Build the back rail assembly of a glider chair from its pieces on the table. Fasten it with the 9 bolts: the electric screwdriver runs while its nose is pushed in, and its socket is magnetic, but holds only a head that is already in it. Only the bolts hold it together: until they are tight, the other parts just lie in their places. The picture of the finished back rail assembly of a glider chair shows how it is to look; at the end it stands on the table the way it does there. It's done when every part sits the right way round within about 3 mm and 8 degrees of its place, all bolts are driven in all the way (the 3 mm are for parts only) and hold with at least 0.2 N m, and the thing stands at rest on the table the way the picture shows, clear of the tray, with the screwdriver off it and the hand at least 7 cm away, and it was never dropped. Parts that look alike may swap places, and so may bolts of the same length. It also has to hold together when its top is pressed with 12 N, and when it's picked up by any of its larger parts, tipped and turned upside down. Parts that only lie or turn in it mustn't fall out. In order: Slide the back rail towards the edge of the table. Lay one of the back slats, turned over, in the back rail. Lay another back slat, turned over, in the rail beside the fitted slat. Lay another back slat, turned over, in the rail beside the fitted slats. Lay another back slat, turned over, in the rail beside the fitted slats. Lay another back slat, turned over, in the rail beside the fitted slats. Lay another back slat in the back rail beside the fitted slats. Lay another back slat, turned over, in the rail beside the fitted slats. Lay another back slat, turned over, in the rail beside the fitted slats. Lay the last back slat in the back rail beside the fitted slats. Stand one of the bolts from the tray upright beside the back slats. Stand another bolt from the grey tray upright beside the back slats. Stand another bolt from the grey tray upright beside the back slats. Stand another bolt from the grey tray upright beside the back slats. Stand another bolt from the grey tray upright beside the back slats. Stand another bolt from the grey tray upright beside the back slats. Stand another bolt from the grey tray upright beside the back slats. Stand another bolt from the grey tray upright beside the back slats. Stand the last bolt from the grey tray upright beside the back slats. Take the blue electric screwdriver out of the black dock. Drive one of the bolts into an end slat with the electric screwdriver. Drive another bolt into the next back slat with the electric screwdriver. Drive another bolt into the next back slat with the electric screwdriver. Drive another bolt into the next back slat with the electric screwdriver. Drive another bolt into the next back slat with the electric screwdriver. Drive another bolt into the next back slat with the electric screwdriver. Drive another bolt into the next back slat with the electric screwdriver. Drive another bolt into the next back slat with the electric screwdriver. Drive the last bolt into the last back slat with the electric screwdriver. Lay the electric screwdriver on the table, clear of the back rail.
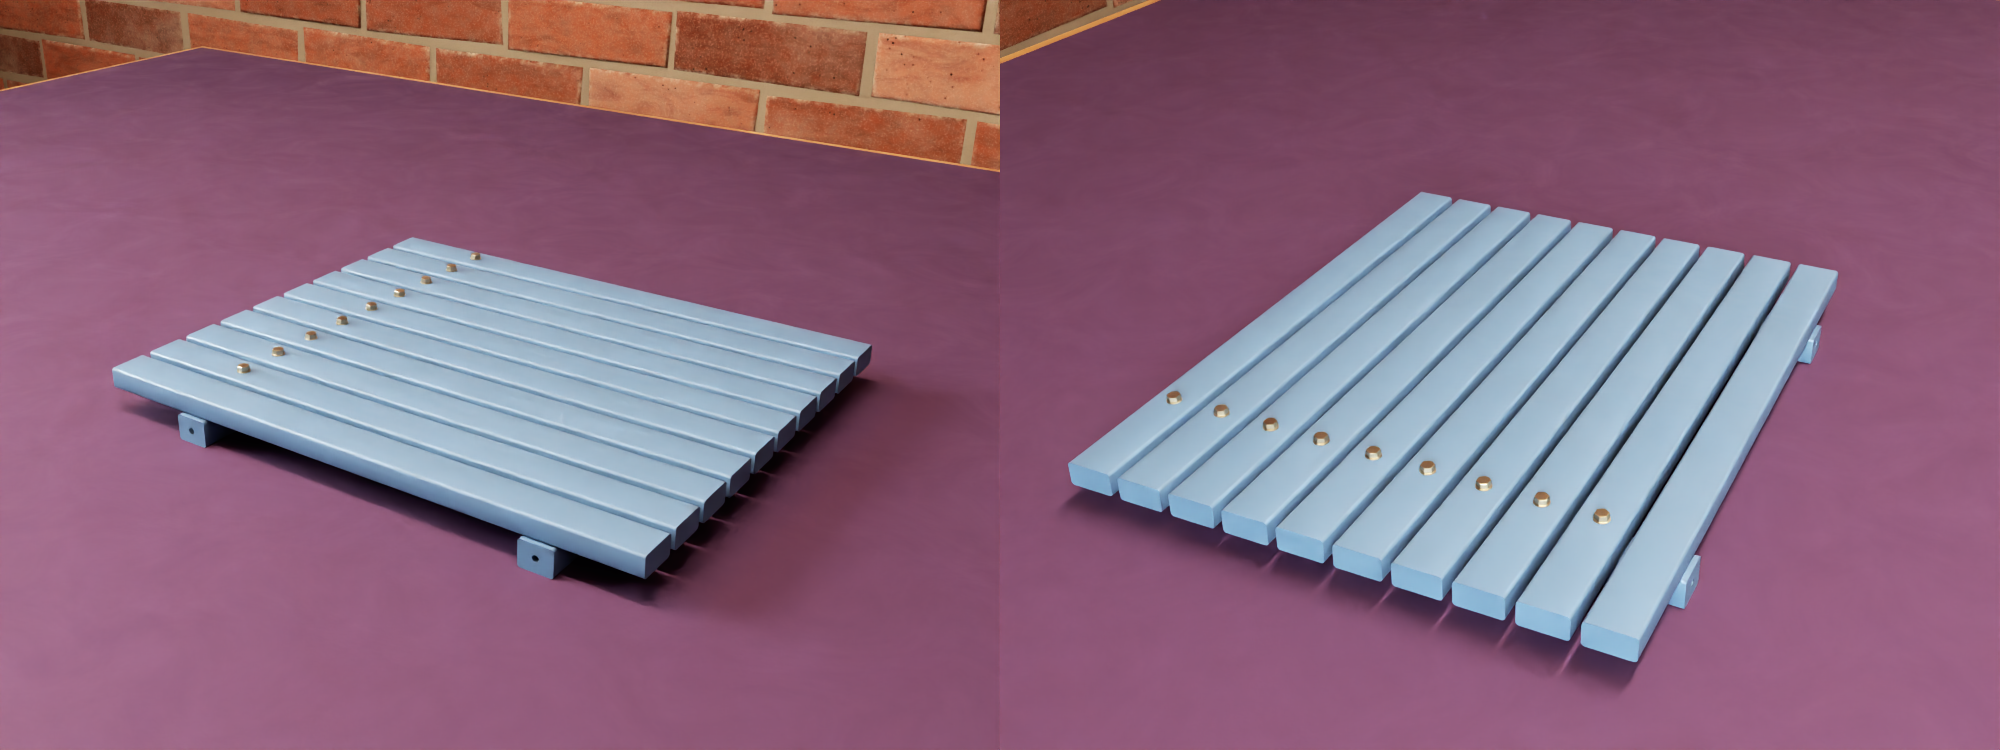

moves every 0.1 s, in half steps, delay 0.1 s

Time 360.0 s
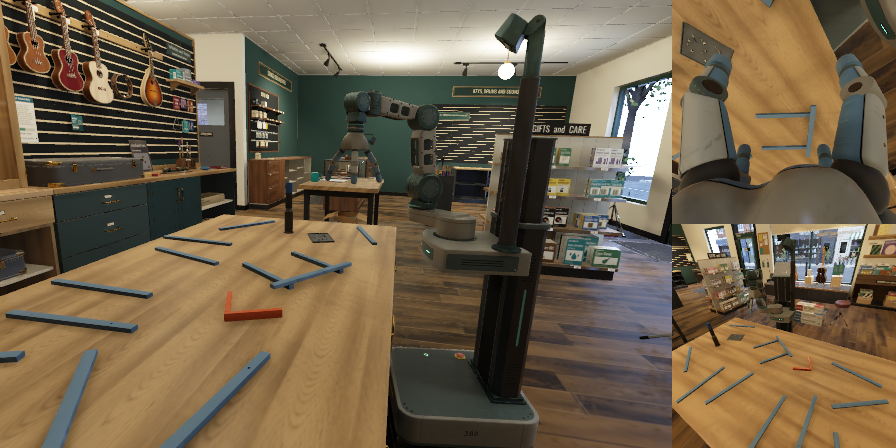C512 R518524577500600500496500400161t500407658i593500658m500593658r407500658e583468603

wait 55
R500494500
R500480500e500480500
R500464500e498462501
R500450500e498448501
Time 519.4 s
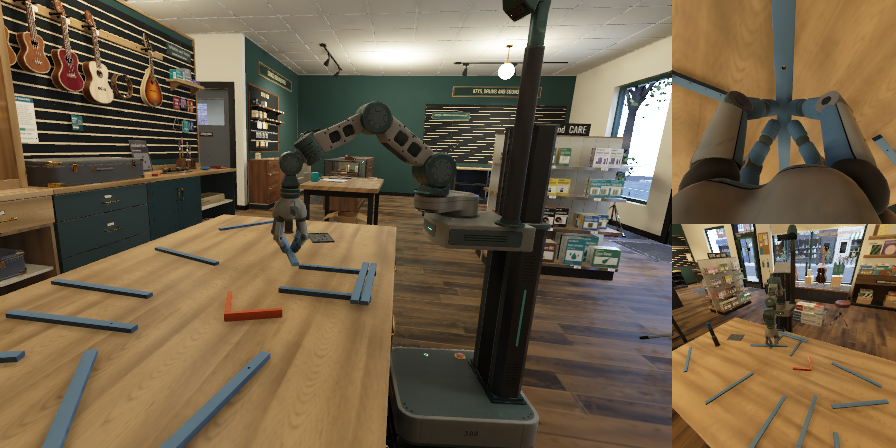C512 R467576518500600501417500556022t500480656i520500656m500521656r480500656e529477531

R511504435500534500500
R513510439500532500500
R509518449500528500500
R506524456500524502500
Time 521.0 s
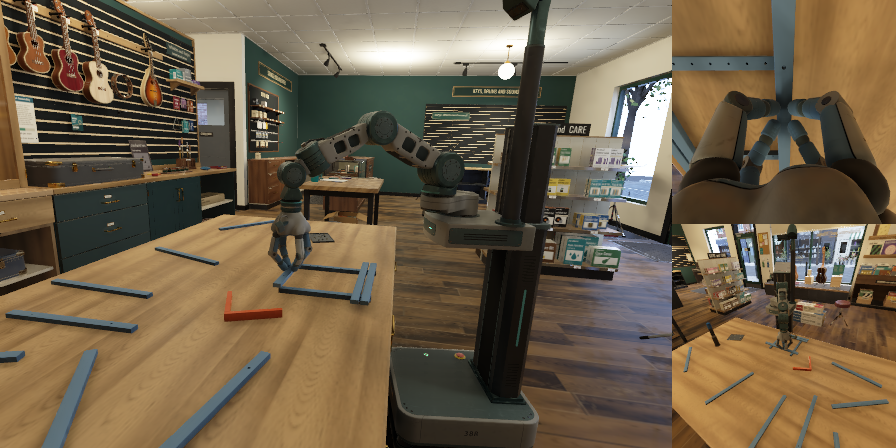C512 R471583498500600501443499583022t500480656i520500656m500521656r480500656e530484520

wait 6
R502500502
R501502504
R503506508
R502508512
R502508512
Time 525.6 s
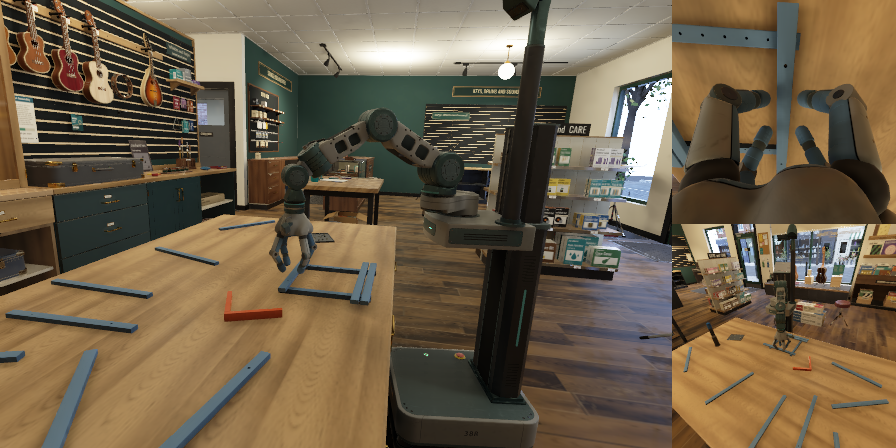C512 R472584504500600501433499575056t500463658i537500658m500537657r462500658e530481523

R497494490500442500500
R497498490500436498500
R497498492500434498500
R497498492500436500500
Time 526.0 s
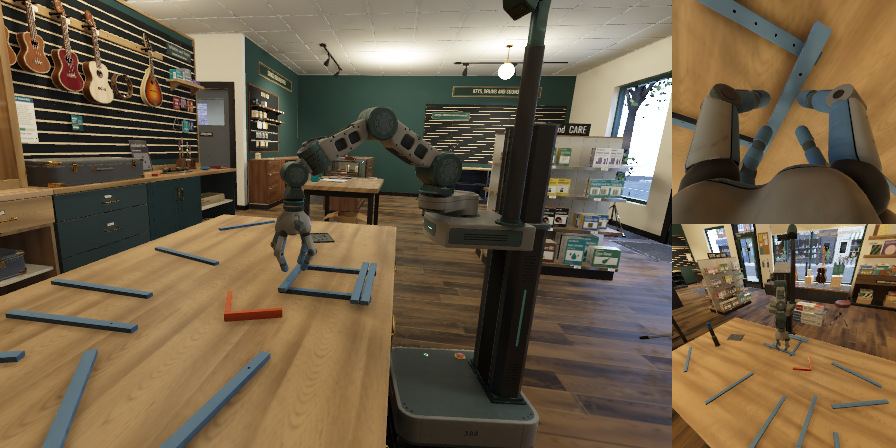C512 R472583502500600501408500538056t500463658i537500658m500537657r462500658e529481523

R499498492500436500500
R499498492500434500500
R499498492500434500500
R499498492500436500500
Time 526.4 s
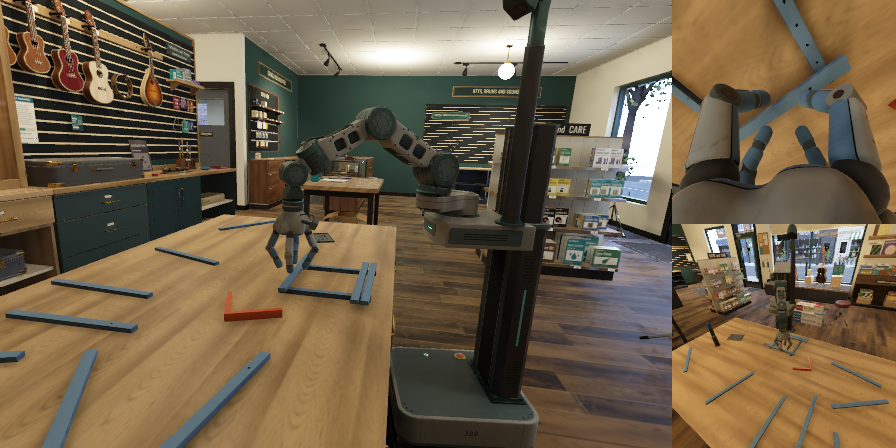C512 R471582500500600501400500491056t500463658i537500658m500537657r462500658e529480523

R499498492500436500500
R497498492500434498500
R497498492500434498500
R497498490500436500500e501506496
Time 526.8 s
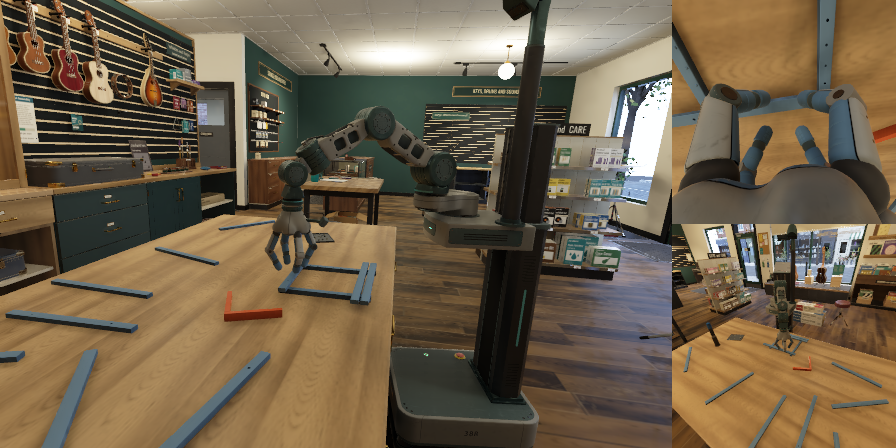C512 R471582498500600501420501440056t500463658i537500658m500537657r462500658e528481523

R499498490498436500500
R499498490500434500500
R497498494500434500500
R499498492500436500500
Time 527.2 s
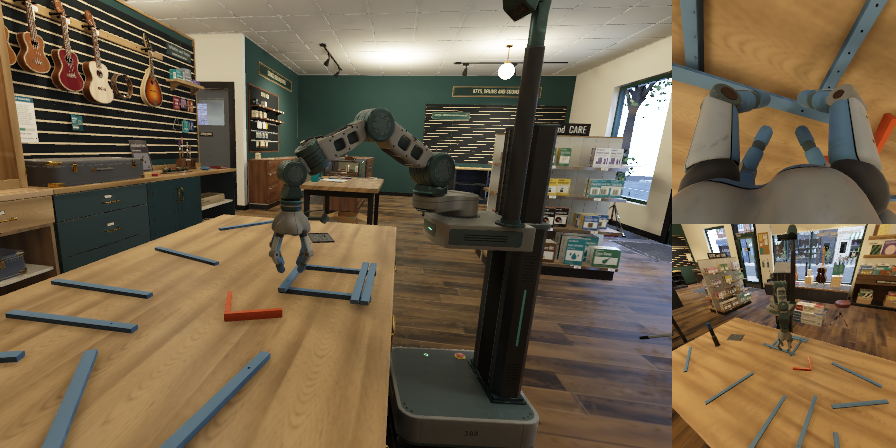C512 R470582496499600501452500412056t500463658i537500658m500537657r462500658e527482523

R499498492500436500500
R499498490500434500500
R497498492500434500500
R497498490500436500500
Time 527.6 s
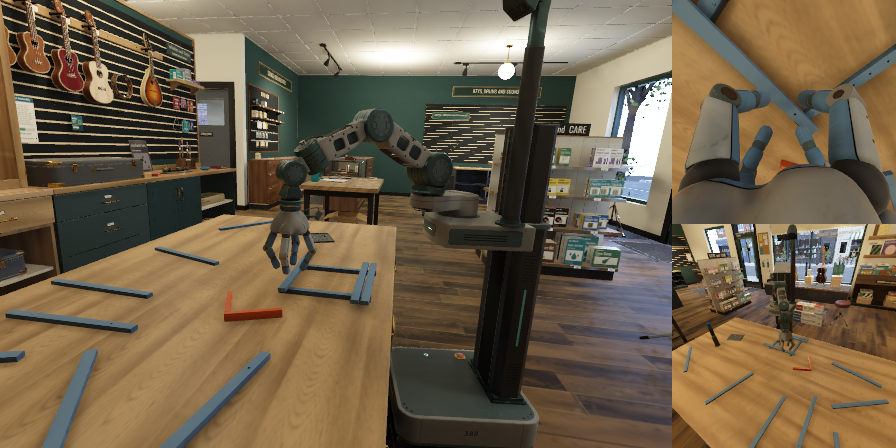C512 R470581494499600500499500400056t500463658i537500658m500537657r462500658e527482523

R499498492500436500500
R499498492500434500500
R497498492500436500500
R497498490500436500500
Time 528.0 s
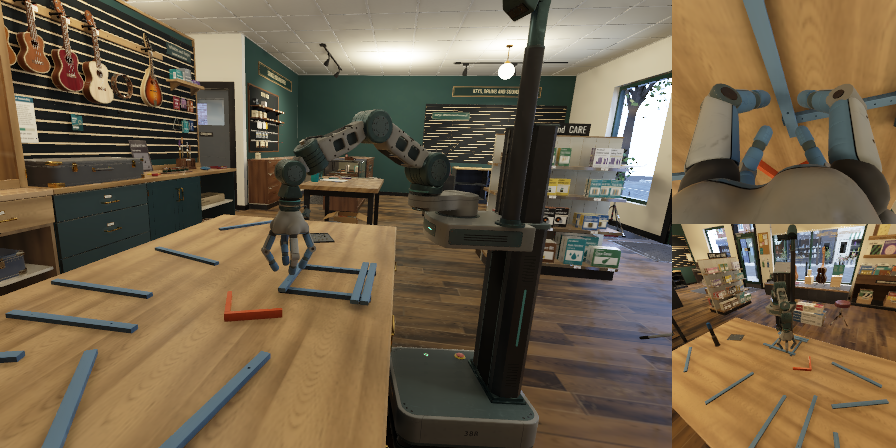C512 R469581492499600500546501411056t500463658i537500658m500537657r462500658e526483523

R499498490500434500500
R499498492500434500500
R499498492500436500500
R499498492500438500500
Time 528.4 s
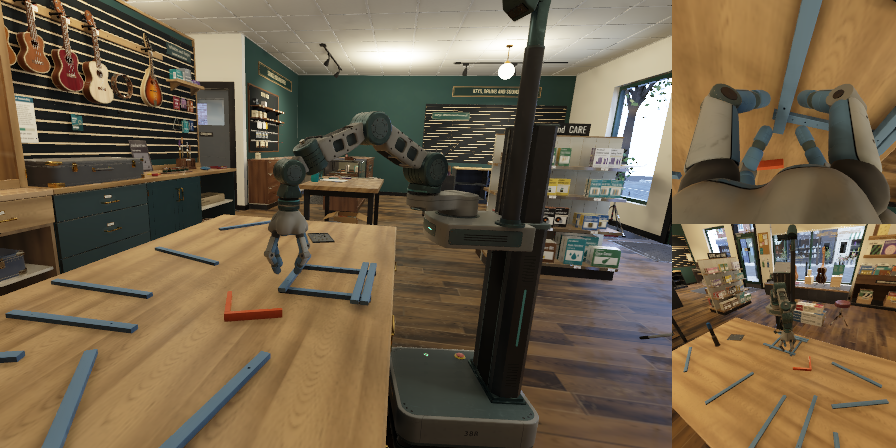C512 R469580490499600500585501448056t500463658i537500658m500537657r462500658e525484523

R499498492500444500500
R499498494500456500500
R499498496498470500500
R498498498498484500500
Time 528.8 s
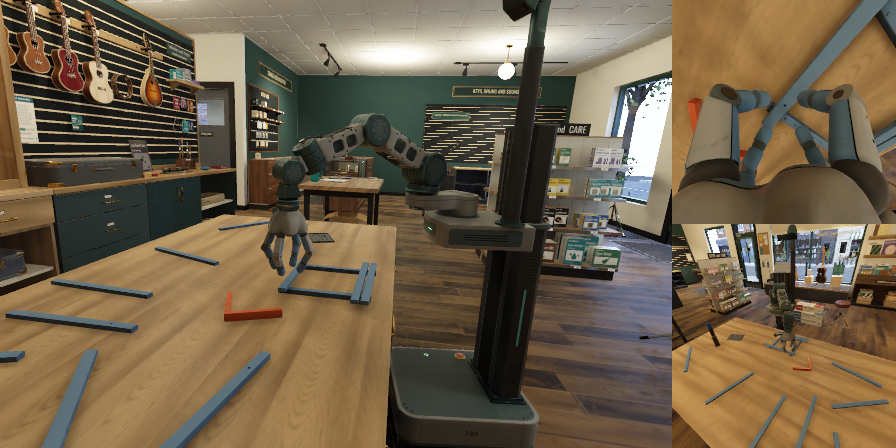C512 R469580488500600500597500477056t500463658i537500658m500537657r462500658e525485523

R500500500500494500500
R500500500
hold
hold
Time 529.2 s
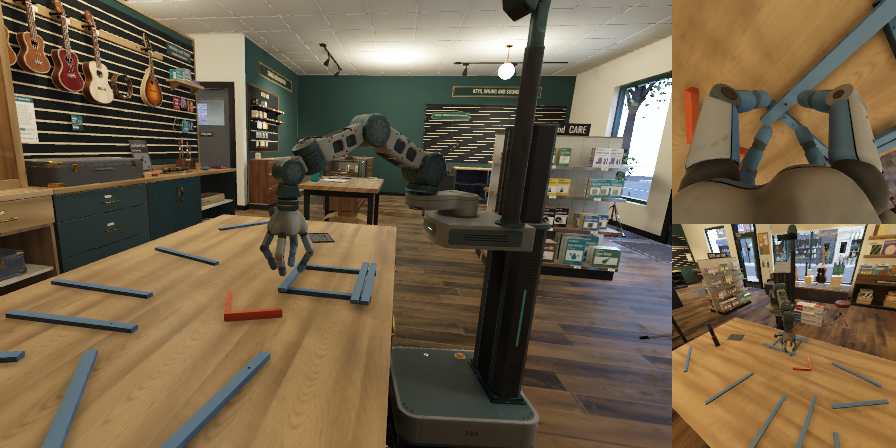C512 R469580488500600500598500482056t500463658i537500658m500537657r462500658e525486524

hold
Ri501500500
Rt500493502i512500503m500507502r489500503
Rt500476505i535500504m500524505r465500504
Rt500460503i567500492m500543503r433500492
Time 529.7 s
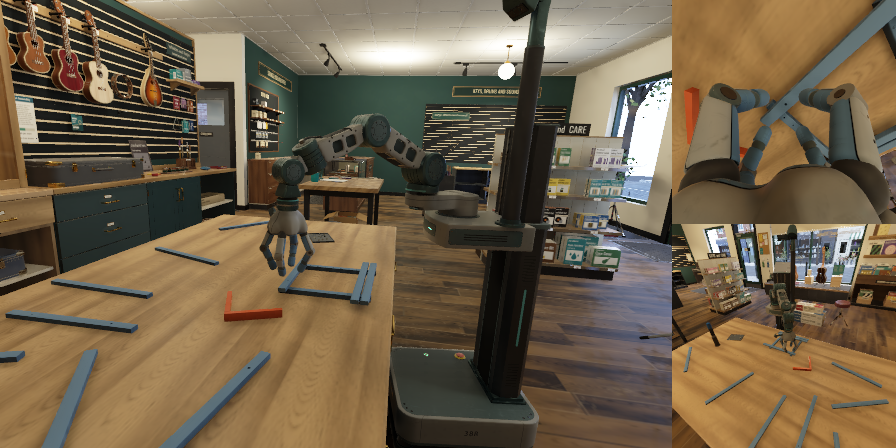C512 R469580488500600500598500482073t500453660i550500661m500545660r450500661e525486524

Rt500459499i571500480m500545499r429500480
Rt500468495i551500478m500533495r449500478
Rm500518495
Ri511500491r489500491
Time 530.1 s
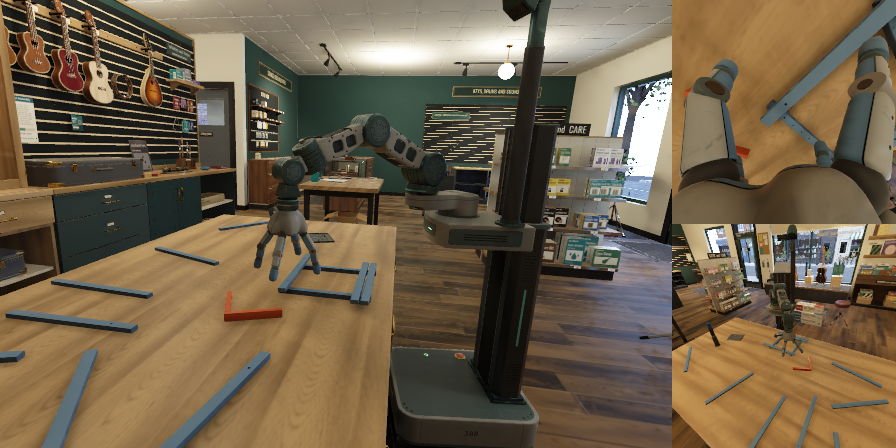C512 R469580488500600500598500482161t500409658i619500642m500590659r381500642e525486524

hold
hold
hold
Rt500501500m500499500
Rt500512500m500488500
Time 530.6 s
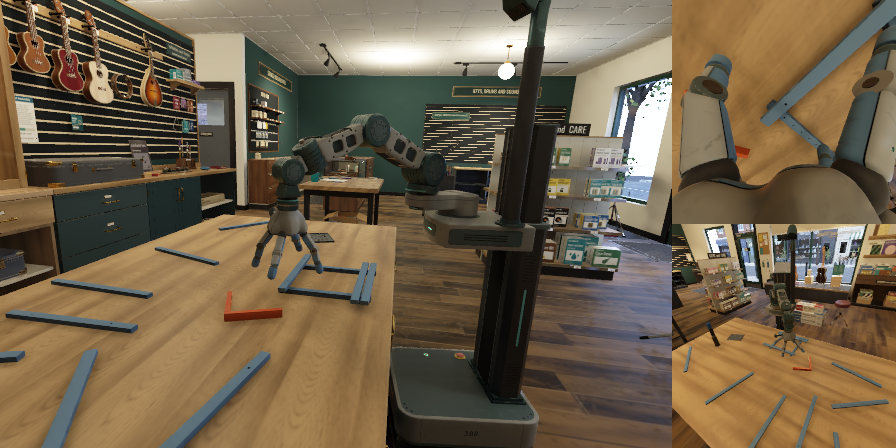C512 R469580488500600500598500482161t500407658i624500638m500593657r376500638e525486524

R500502500
Rt500511500m500489500
Rt500510500m500489500
Rt500511500m500489500
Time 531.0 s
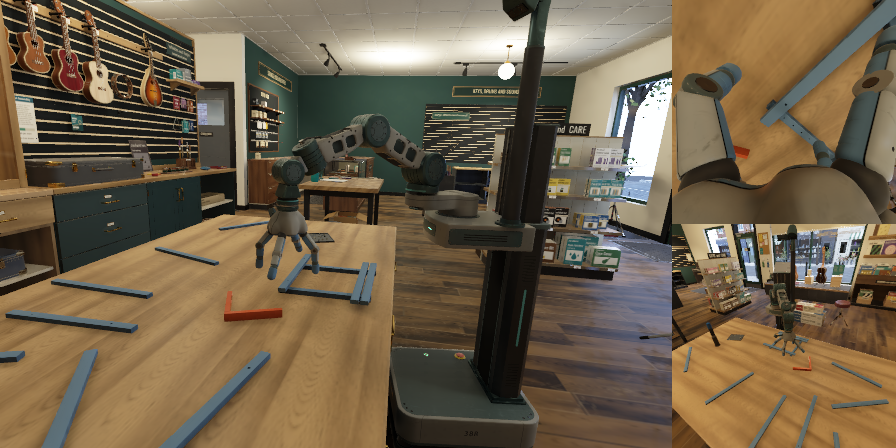C512 R469580488500600500598500482137t500422658i624500638m500578658r376500638e525486523

Rt500510500m500489500
Rt500510500m500489500
Rt500510500m500489500
Rt500510500m500489500
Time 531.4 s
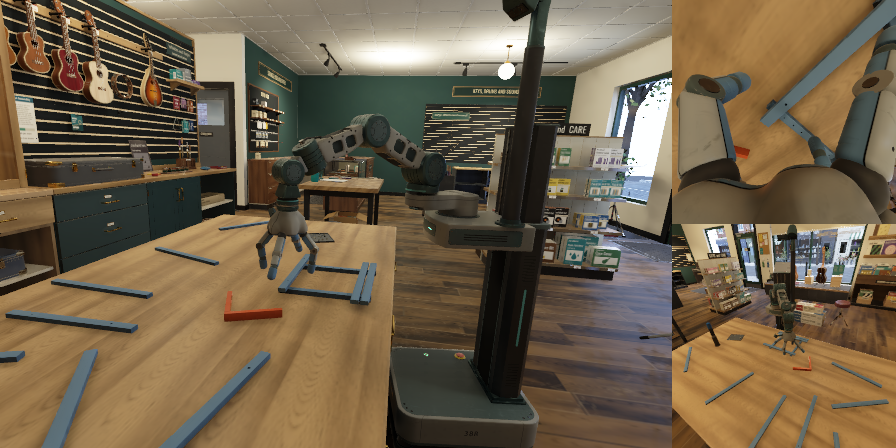C512 R469580488500600500598500482110t500436658i624500638m500565658r376500638e525486523

Rt500511500m500489500
Rt500511500m500489500
Rt500512500m500488500
Rt500513500m500488500
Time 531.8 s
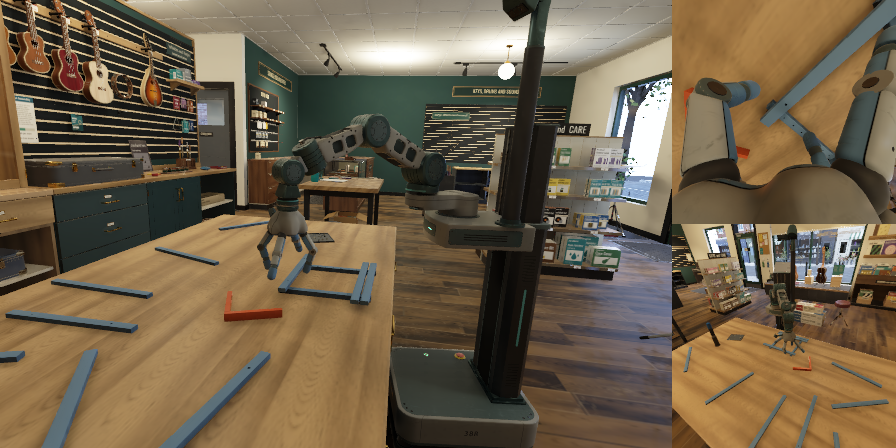C512 R469580488500600500598500482083t500450658i624500638m500552658r376500638e525486523

Rt500513499m500487499
Rt500513499m500487499
Rt500506500m500488500
Rt500505500m500495500
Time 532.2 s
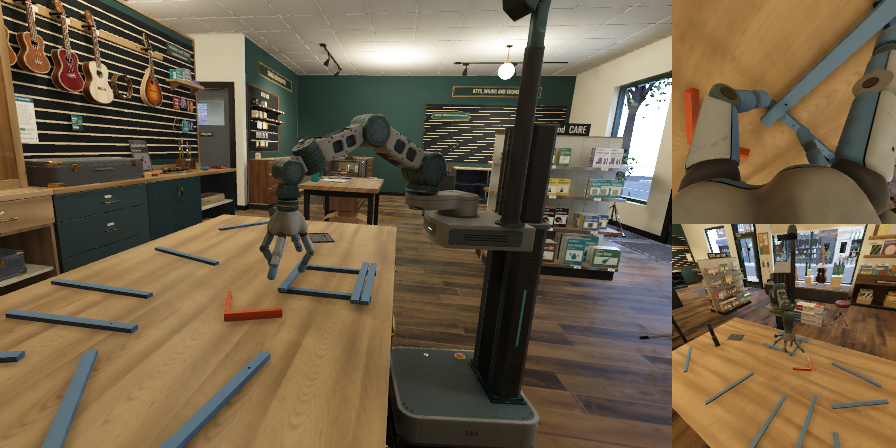C512 R469580488500600500598500482053t500465657i624500638m500537657r376500638e525486523

Rm500496500
Rt500505498i499500501m500495498r501500501
Rt500508497i496500503m500488496r504500503
R500502500t500509497i493500506m500487495r507500506
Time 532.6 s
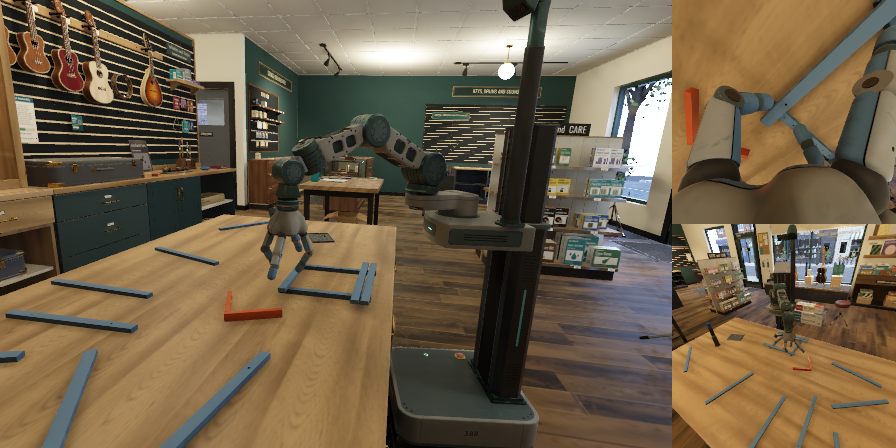C512 R469580488500600500598500482040t500471656i623500639m500530656r377500639e525486523

R500504500t500505499i493500506m500492498r507500506
R500504500t500494502i504500497m500508503r496500497
R500506500t500492503
R500512500
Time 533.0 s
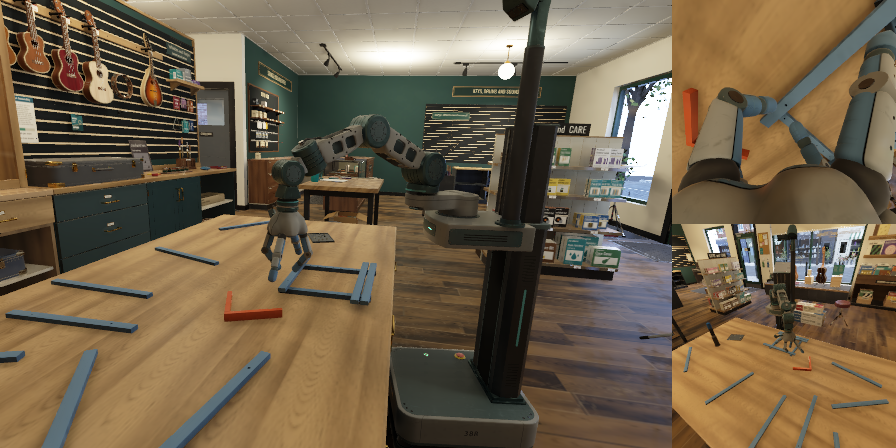C512 R469581488500600500598500482040t500470657i622500640m500529656r378500640e525486523

R500518500
R500526500
R500532502
R502532502
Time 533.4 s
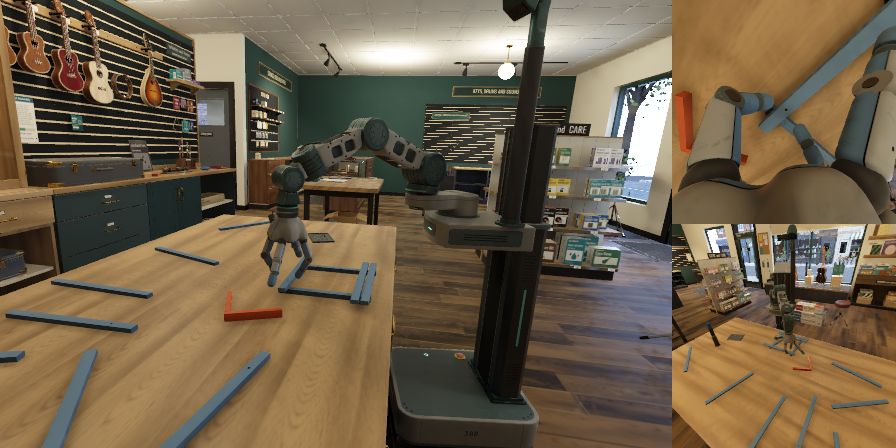C512 R469587488500600500598500482046t500468657i624500638m500532657r376500638e524489523

R500524502
R502518502
R500510502
hold
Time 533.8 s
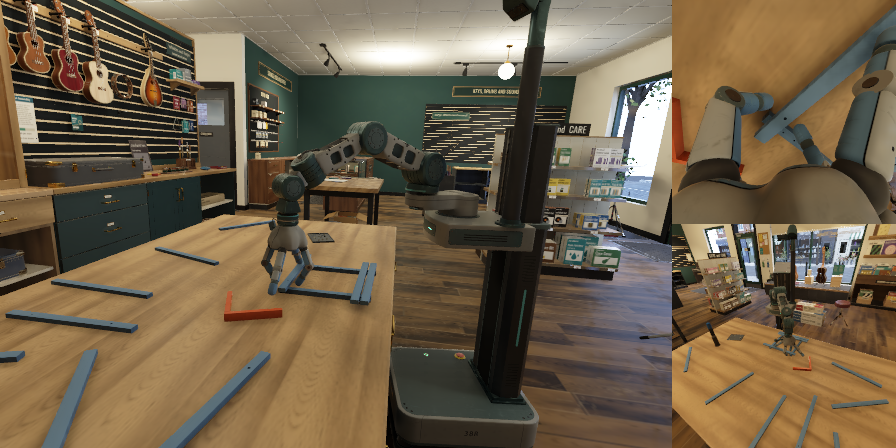C512 R469591488500600500598500482046t500468657i624500638m500533657r376500638e523491522

R500500500
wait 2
R500500500
hold
Rt500505500m500496500
hold
R498500500t500505500m500496500
Rt500505500m500496500
